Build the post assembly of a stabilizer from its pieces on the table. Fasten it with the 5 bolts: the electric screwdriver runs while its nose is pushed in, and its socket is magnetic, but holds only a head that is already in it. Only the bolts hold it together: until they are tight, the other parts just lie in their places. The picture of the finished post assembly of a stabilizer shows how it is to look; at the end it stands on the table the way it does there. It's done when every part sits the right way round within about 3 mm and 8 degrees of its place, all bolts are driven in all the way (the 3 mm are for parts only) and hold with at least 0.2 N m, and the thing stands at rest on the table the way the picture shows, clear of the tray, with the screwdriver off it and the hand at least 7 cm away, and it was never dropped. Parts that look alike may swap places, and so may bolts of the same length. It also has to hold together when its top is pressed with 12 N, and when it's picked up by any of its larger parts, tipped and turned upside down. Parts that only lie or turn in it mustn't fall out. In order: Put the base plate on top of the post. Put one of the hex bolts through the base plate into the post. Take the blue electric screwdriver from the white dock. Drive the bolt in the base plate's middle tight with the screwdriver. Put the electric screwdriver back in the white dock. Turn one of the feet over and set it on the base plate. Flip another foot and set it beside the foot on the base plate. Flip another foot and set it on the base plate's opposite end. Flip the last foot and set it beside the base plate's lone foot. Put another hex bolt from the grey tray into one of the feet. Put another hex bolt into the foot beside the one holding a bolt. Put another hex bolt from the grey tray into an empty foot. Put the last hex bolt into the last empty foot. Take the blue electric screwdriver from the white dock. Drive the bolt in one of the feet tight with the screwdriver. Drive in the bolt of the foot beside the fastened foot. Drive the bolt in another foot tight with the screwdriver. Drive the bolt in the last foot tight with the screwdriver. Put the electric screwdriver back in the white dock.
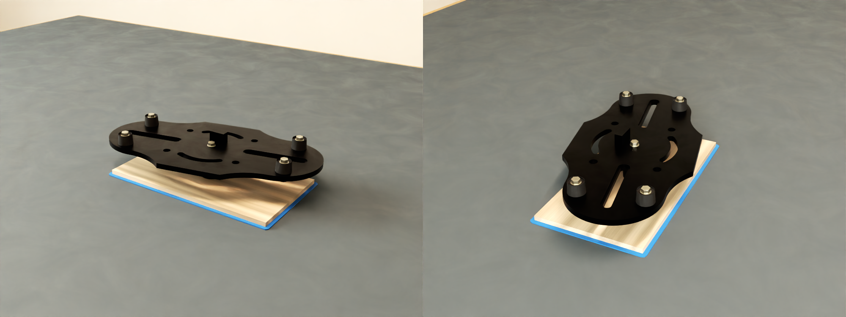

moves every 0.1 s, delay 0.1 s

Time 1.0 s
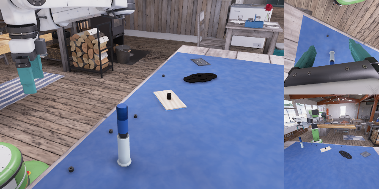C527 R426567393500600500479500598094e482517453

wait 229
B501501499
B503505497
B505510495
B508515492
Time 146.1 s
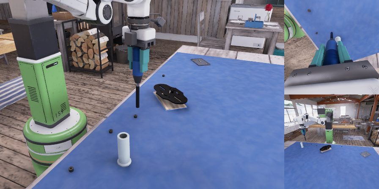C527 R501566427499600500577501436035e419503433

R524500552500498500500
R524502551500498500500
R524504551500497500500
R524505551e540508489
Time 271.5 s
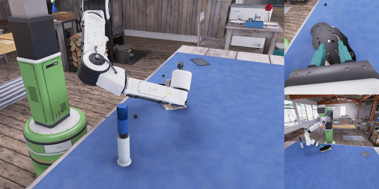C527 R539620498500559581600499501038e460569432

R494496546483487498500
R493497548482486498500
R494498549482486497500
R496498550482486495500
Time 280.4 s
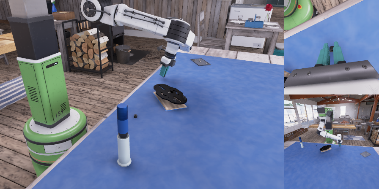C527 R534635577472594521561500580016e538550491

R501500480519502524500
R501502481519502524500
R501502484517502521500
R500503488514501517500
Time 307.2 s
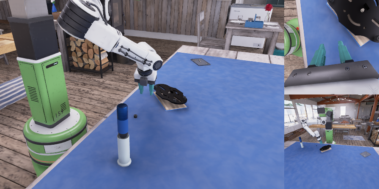C527 R505625488505597523595502470038e457523422

R483512457473514510500
R484514463476513510500
R484516469479511510500
R487518476483509509500
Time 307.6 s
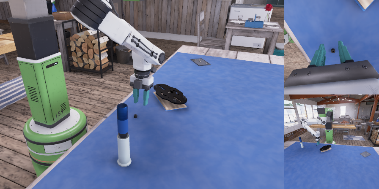C527 R499630474495600492589501454038e464521423

R490517483487507507500
R493516490492505506500
R496514495495503504500
R498510498
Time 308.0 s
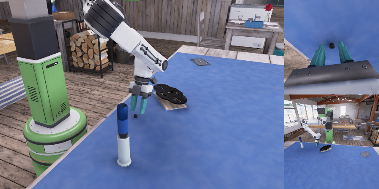C527 R496637467484596477584501446038e473527425

R499506500
R499503500
R500502500
hold
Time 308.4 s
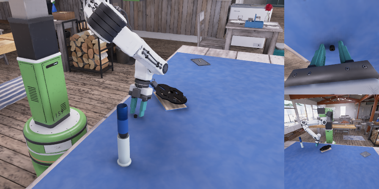C527 R495639467484596476584501445038e475530425

hold
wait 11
R499501500499501500500
R499502500
R500502500
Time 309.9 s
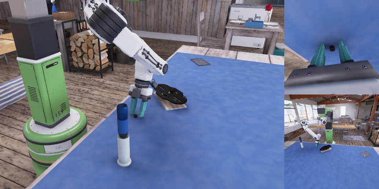C527 R495639467483595475583500445038e475531425

R500501500
hold
R500500501500500500497
hold
hold
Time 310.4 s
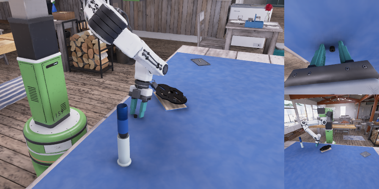C527 R495640467483595475583500445038e475532425

hold
R500500500500500500497
hold
R500500500500500500497
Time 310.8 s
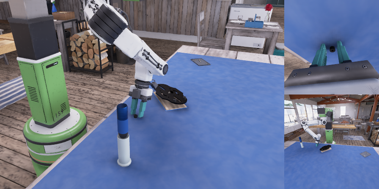C527 R495640467483595475583500445032e475532425

hold
R499499500500500500497
hold
R500500500500500500497
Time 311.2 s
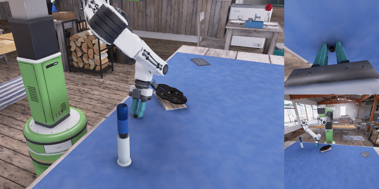C527 R495640467483595475583500445026e475532425

hold
R500500500500500500497
hold
R500499500500500500497
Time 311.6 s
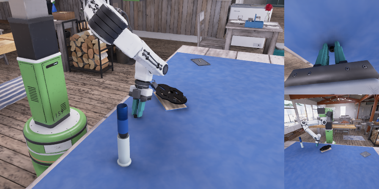C527 R495640467483595475583500445020e475532425

hold
R500500500500500500497
hold
hold
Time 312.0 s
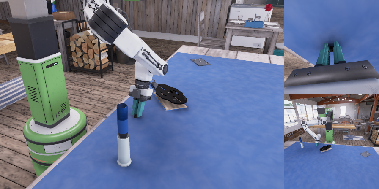C527 R495640467483595475583500445016e475531425

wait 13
R500498500502500498500
R500497500505500497500
R500495500509499494500
R500495500514499491500
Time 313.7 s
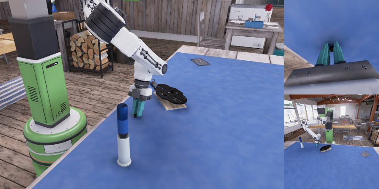C527 R495639467485596478583500445016e472530424

R499495501520499488500
R500496501524498485500e420496497
R500496501524498485500e418505503
R500497500523498485500e427511508
